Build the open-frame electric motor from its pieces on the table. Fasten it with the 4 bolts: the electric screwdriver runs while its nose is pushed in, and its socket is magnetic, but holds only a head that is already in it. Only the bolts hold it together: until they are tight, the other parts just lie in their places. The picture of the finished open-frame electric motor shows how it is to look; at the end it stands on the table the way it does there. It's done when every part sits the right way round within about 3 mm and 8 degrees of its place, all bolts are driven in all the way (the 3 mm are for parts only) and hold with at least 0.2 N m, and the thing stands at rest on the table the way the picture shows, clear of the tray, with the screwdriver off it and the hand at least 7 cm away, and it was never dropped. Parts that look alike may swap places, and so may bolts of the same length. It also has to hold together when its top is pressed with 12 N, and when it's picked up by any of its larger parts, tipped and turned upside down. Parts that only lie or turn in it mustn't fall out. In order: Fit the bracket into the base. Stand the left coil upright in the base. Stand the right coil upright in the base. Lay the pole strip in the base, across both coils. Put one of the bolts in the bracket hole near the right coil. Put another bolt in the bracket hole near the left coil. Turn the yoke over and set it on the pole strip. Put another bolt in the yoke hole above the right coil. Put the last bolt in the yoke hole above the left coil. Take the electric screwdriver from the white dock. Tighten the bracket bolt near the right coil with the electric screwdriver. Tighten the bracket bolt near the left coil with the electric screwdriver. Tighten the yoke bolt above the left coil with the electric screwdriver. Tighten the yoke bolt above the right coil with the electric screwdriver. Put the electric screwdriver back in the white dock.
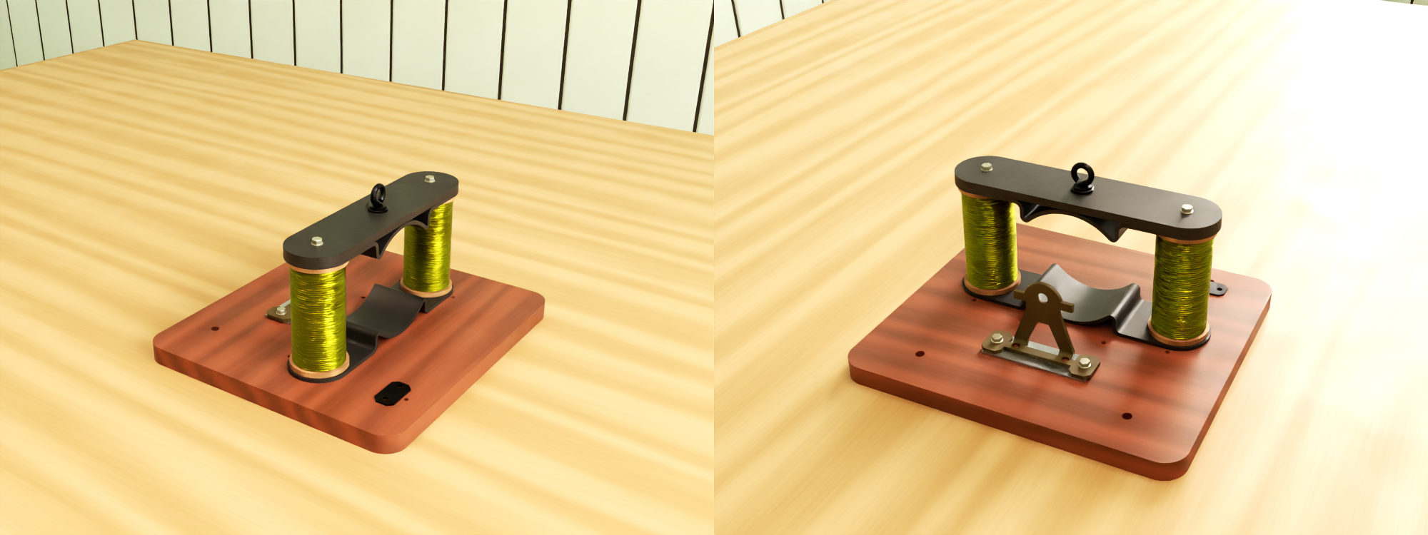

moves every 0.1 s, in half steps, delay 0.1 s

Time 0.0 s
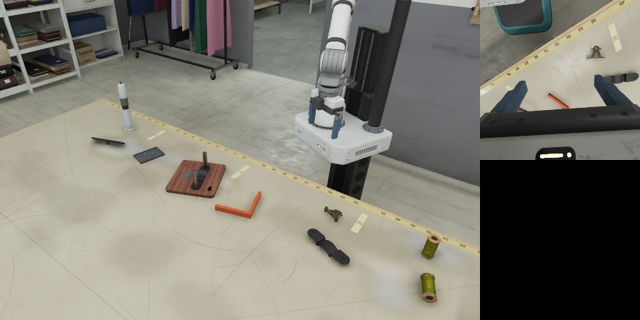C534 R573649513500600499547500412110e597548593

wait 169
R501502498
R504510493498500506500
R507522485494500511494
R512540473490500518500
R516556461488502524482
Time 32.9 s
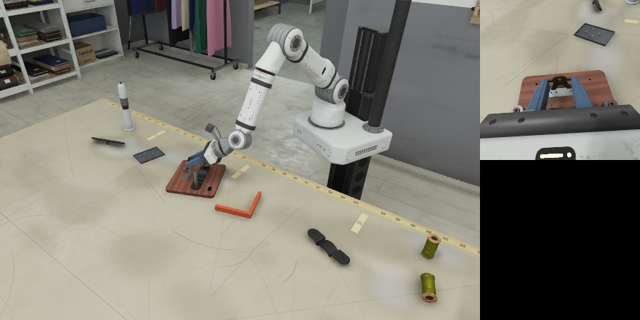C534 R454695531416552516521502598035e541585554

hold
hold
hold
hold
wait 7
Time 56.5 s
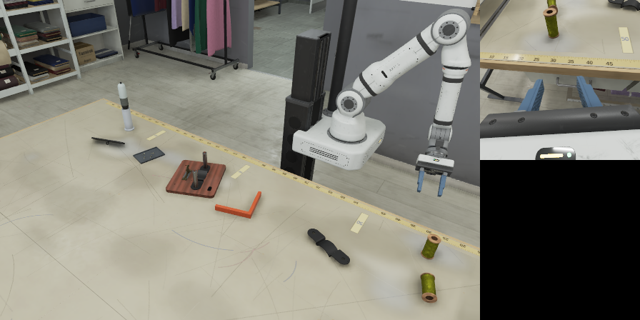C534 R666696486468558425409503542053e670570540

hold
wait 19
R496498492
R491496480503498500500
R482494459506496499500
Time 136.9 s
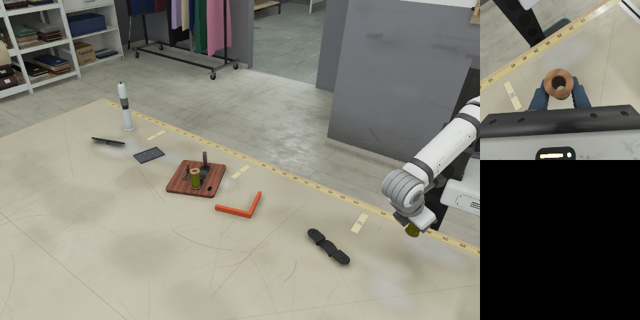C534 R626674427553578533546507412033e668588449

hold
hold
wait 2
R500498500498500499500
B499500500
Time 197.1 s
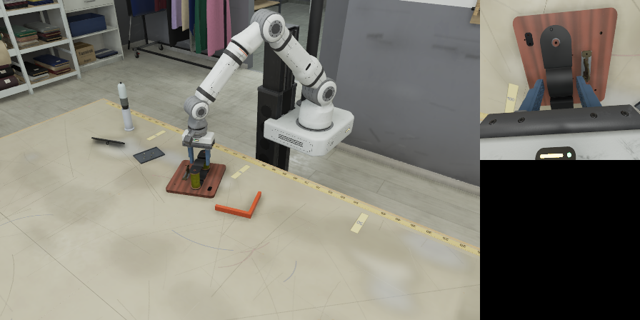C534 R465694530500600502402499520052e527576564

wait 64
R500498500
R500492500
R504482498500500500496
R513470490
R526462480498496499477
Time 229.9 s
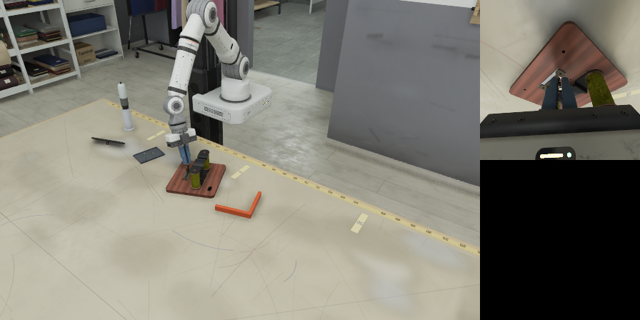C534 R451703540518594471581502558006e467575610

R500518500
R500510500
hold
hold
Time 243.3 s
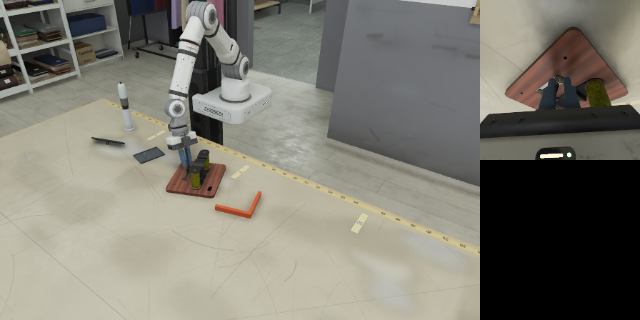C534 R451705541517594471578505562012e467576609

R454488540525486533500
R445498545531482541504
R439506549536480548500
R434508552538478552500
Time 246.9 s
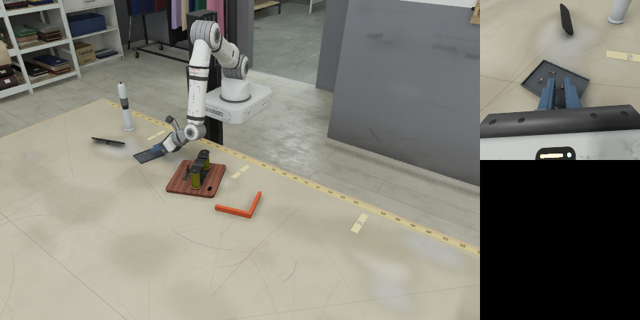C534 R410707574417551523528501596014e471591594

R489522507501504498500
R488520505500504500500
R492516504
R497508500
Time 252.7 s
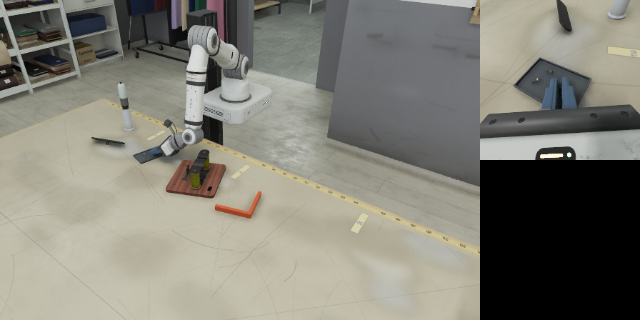C534 R407711575417550526530501595006e468595592

R506480492502496491500
R513470485502490478500
R524468468504484464500
R538472451505478450500
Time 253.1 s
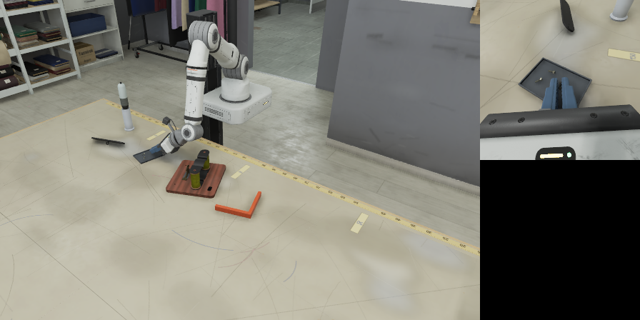C534 R409708573420556523527498596006e469589595

R550476433507476441500
R559478422505474440500
R565482411505474440500
R569488407505472440500
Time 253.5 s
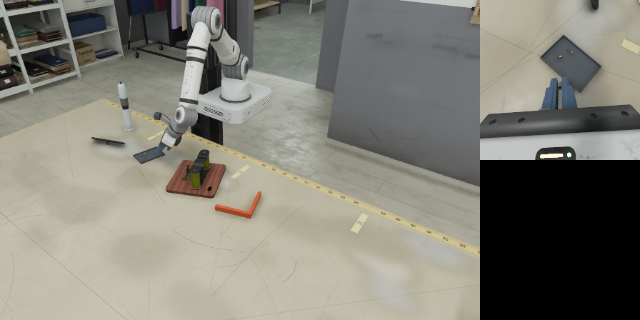C534 R419702561444581515507486599006e472579603

R572494403505472440500
R572498403505474440500
R572500409505474437500
R571502416504472436500
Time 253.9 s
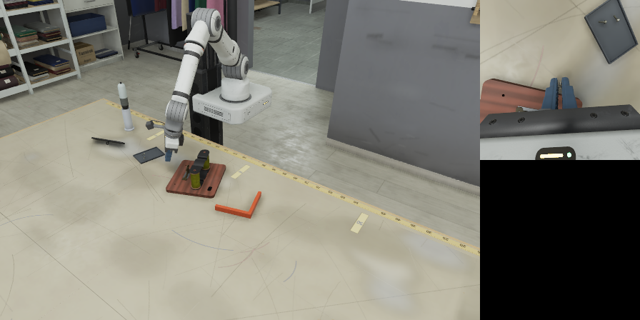C534 R433700542478597512481484597006e471582600

R562510431504474439500
R549520447504476444500
R532528467504482457500
R517530483504490473500
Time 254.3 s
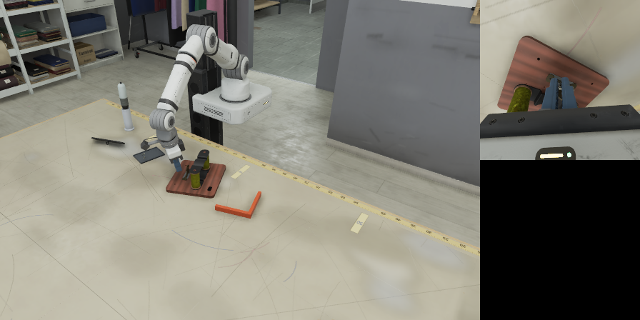C534 R446701527517597516458493590006e466596592

R508526494503496487500
R504520495
hold
hold
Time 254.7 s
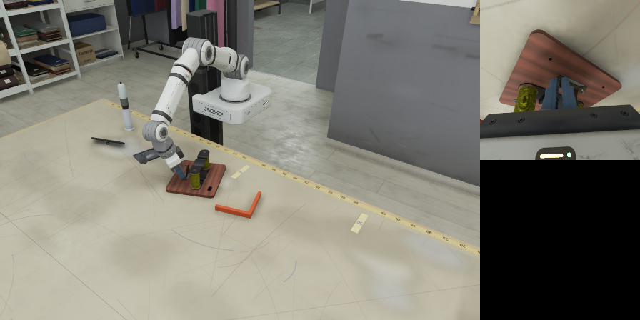C534 R448707525528594519453496588006e463605588

hold
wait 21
R502502501
R502504501
R502506501
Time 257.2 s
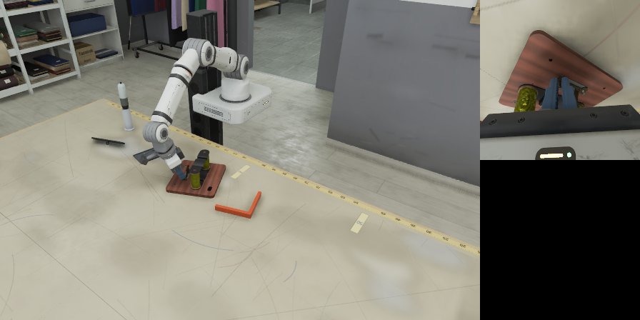C534 R449707525528594519453496588006e463606588

R502506501
R502506501
R500506500
R500504500
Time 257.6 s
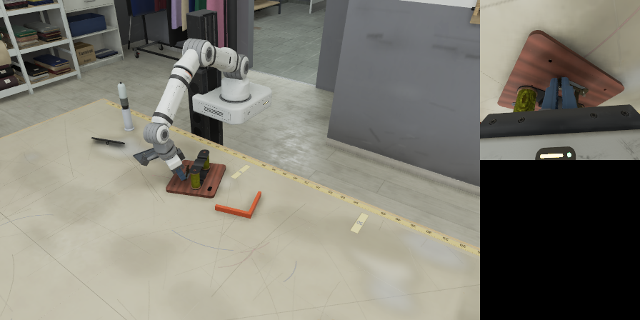C534 R449708525528594519453496588006e463606587

hold
hold
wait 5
R500502500
hold
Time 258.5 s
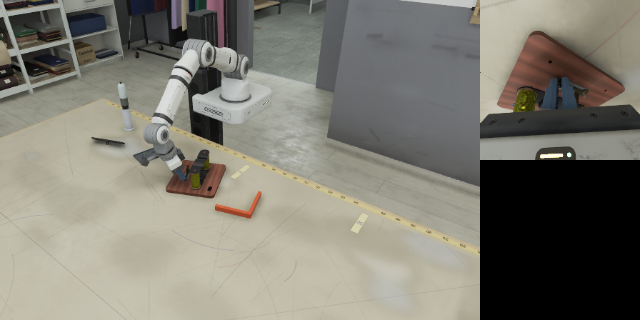C534 R449709525528594519453496588006e463606587

R500502500
R499502502
hold
hold
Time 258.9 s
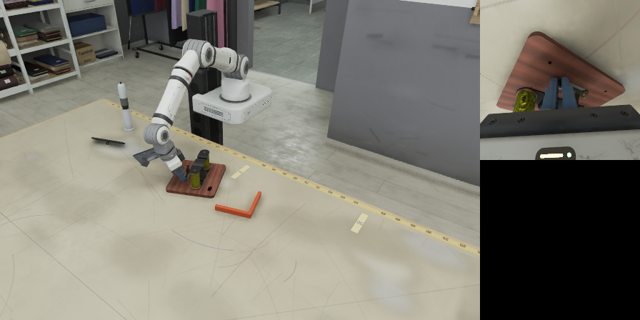C534 R449709525528594519453496588006e463606587

hold
hold
hold
hold
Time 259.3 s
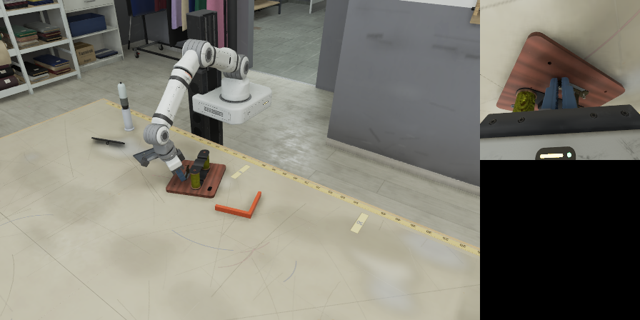C534 R449709525528594519453496588006e463606587

R500500500500500500514
R500500500500500500506
hold
hold
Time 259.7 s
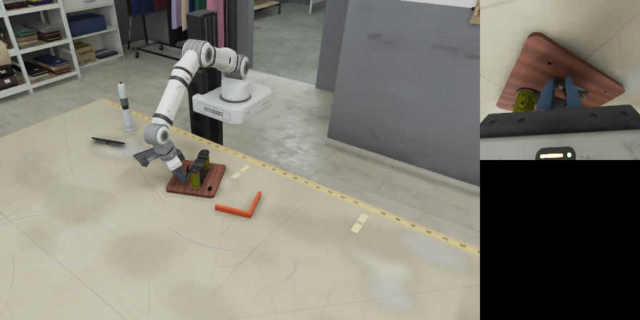C534 R449709525528594519453496588020e463606587

hold
hold
hold
hold
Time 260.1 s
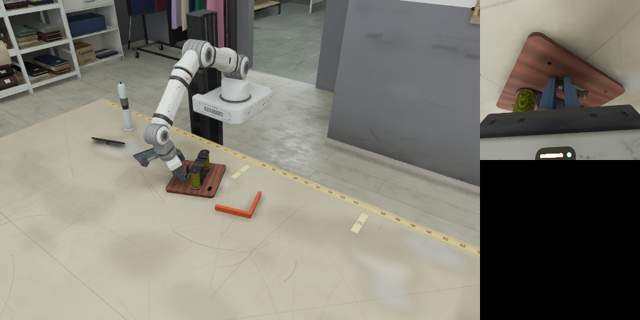C534 R449709525528594519453496588012e463606587

hold
hold
hold
hold
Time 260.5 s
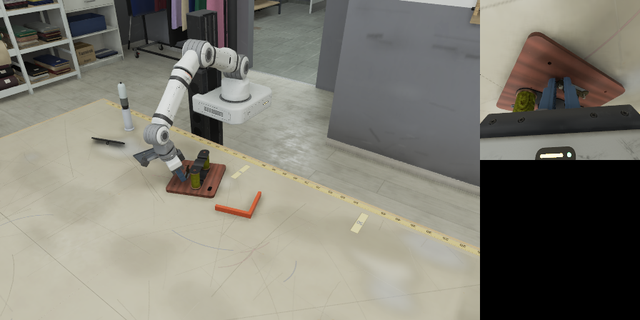C534 R449709525528594519453496588012e463606587

hold
hold
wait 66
R500498500
R501492498
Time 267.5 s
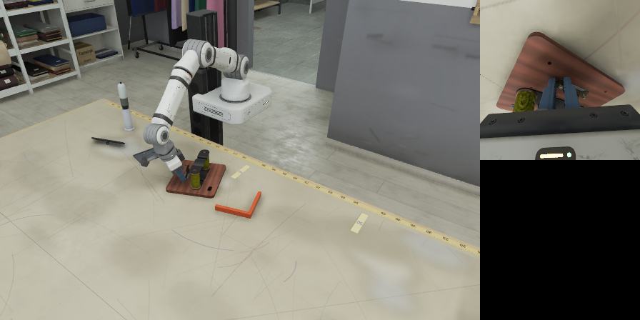C534 R449709525528594519453496588012e463606587

R501484498
R497470497
R495454496
R495436496502498501500
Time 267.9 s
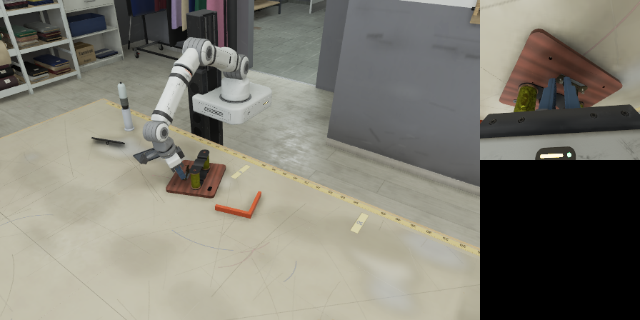C534 R449706525528594519453496588012e463605588

R503424497502496504500
R521418499503492505500
R542416503506488508503
R563422505508484512500
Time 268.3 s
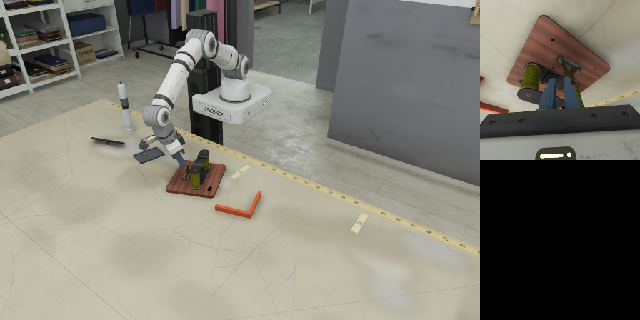C534 R451689524524595522450493586012e466598590

R579430505510482513510
R590440507508482512500
R595448508508484512505
R596454509508486512500
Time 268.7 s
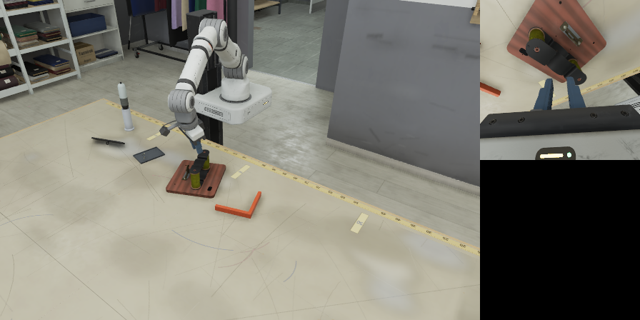C534 R468675526512595529440484579026e478589593

R597458508507486511506
R600462507508486509500
R600468510508486509506
R603472510508486509500
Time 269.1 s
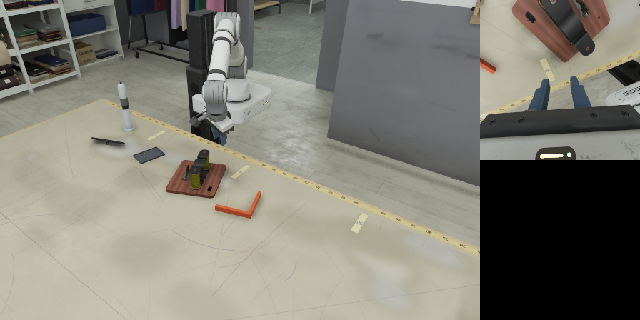C534 R488667528501594535435474571037e492583595

R602476511505486509505
R602478514505486509500
R603482517508486509506
R603486520508486509500
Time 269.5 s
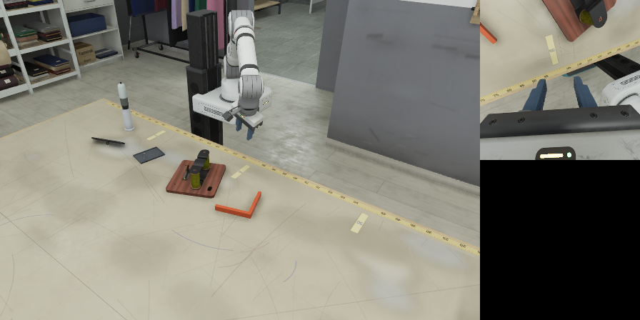C534 R510662531491592538430467563048e504582596

R603492520507486511504
R602496521507486511500
R600504520508484512500
R598510519508484512500
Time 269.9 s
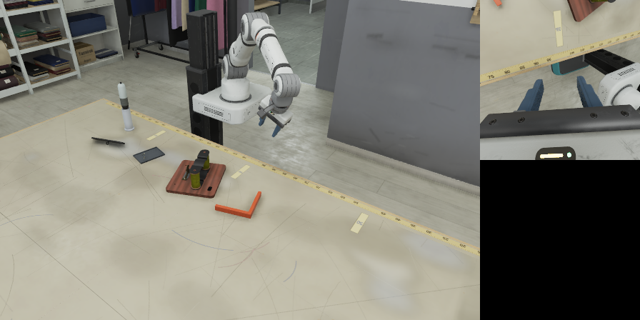C534 R531660535479589541427458553054e518584597

R596518519510482513500
R587528517510480513500
R574538514510482513500
R551536511507486511500
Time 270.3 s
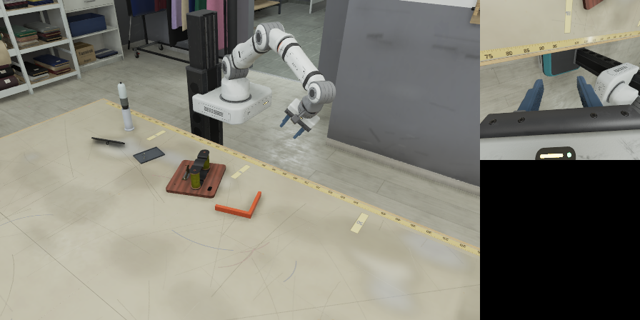C534 R551665539465583543425447540054e532592595

R529526509505490507500
R512512505
hold
hold
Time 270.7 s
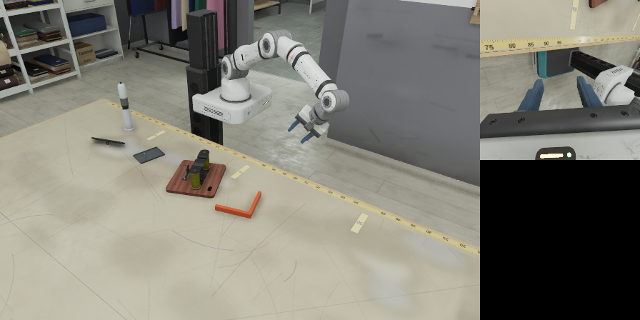C534 R556670540459580543425443534054e539599594

hold
hold
B496500500
B485500500
B471500499
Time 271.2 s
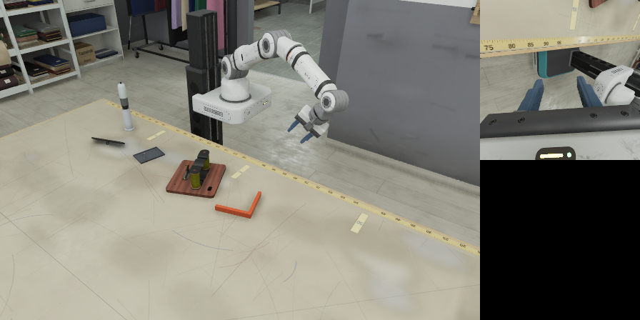C534 R556670541459580544425443534054e538599594

B459500499
R497498500 B455500499
R496498499 B458500498
B467500498
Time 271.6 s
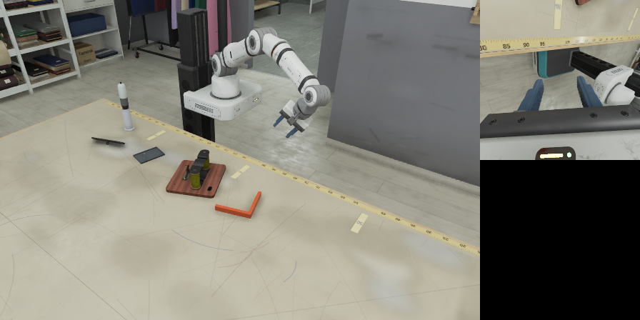C534 R542669551459580543425443534054e526599603

B481500498
R501502498 B493500496
R498504493500502503500 B498500491
R484500492499504502500 B499500483
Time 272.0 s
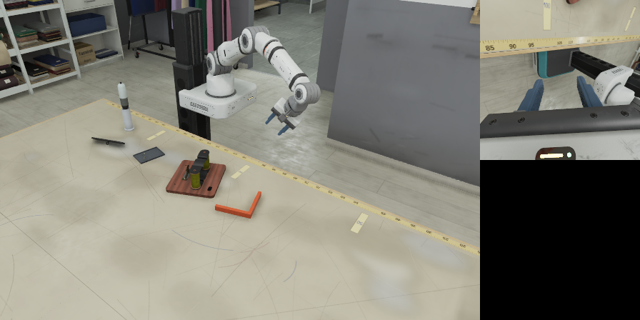C534 R536670555459580544425443534054e519599608

R469498490500506500500 B500500474
R463498485500508500500 B501499466
R461502481500508500500 B501499456
R453500482500508500500 B501498446
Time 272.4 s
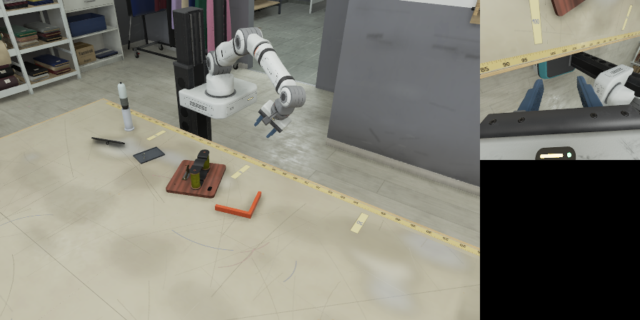C534 R523670549463580547430443542054e512599605

R450498485500508500500 B501497438
R453502485500508500500 B500496430
R453500488500508500500 B500494421
R451498491500508500500 B501492415
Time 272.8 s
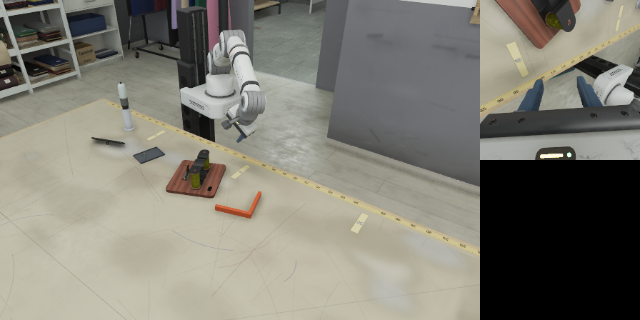C534 R493670542473580554439443554054e496600600

R458502491500506500500 B501491410
R463502495500506500500 B501489405
R466498498500506500500 B501487400
R464498499 B503484398
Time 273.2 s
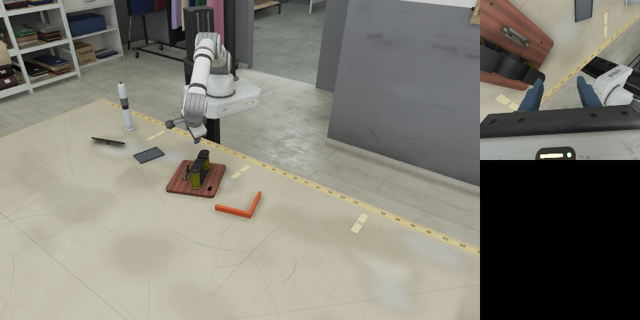C534 R454670541487580559455443568054e472602596

R470500499500504500500 B504481397
R477500502 B505479393
R477500502 B507476394
R487504497 B507474399
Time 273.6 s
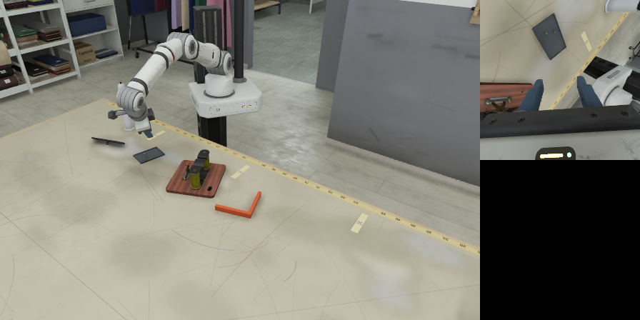C534 R410669553505580560476443578054e445604600

R501500496 B507473403
R504496493499498502500 B508469404
R498502490 B507467405
R493500496500498500500 B505466403
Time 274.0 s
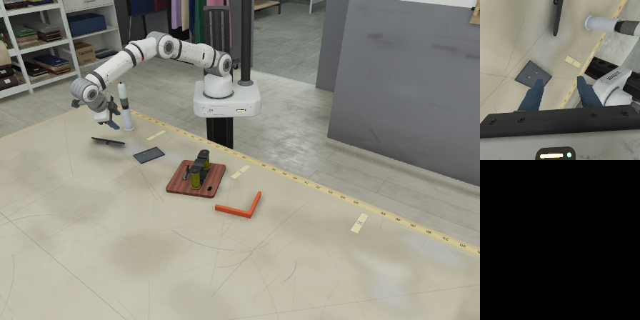C534 R377670570519580557496443582054e423605608

R493496505 B506462410
R498502490500496500500 B506458418
R504506483 B504459420
R509494489500496500500 B504456425
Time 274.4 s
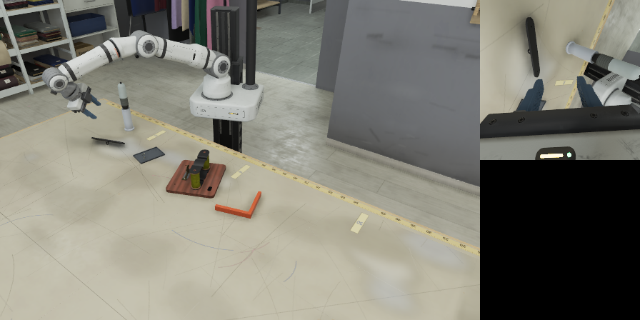C534 R349670595532580551515443580054e404607620

R502500481500494500500 B504452433
R502504478500494500500 B502452436
R510496485499496502500 B501450440
R507500479500494500500 B502447452
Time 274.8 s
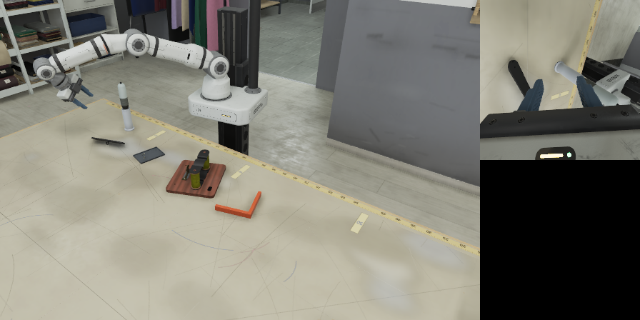C534 R334669616540580544529443577054e392609632

R506504471501494498500 B501445457
R509498471500494500500 B500444462
R508498475500494500500 B499442469
R507500472500494500500 B498441478
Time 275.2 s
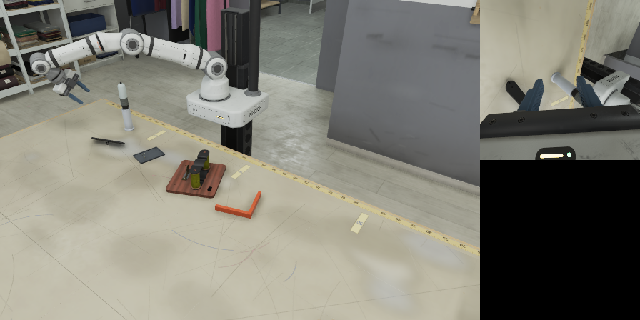C534 R325669627544580541536443574054e385610638

R511500468500492500500 B497439487
R511500465500492500500 B497438496
R513500462500492500500 B496438499
R510498475
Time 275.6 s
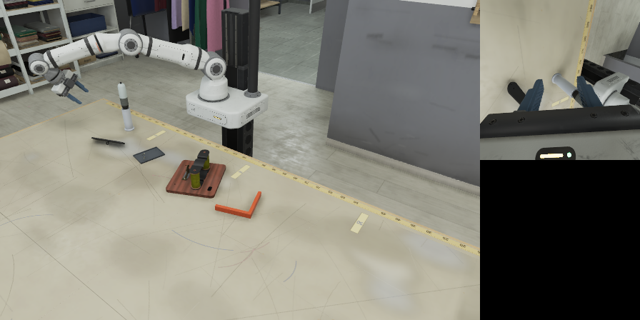C534 R325670625544580541535443574054e383610638

hold
R498500506
R495500512
R497500510500502500500
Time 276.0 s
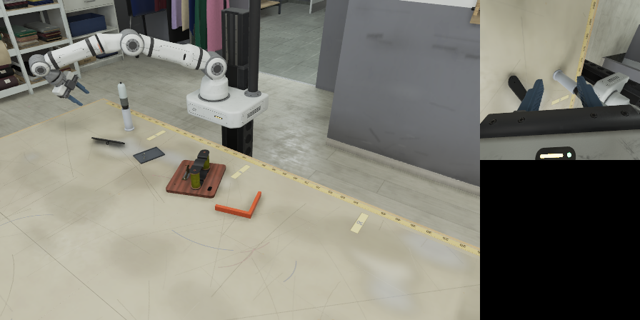C534 R327670622543580542533443575054e385610635

hold
R503498497500500500500
R505500488500498500500
R506500484500496500500
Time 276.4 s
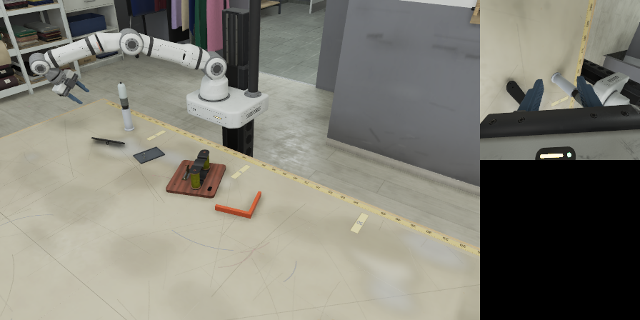C534 R326670626544580541535443574054e384610638

R502498501500500500500 B500500500
hold
hold
hold
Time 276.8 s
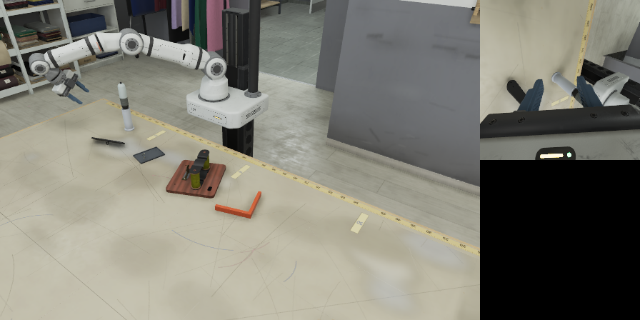C534 R326669625544580541534443574054e384609637

hold
hold
R499500502
hold
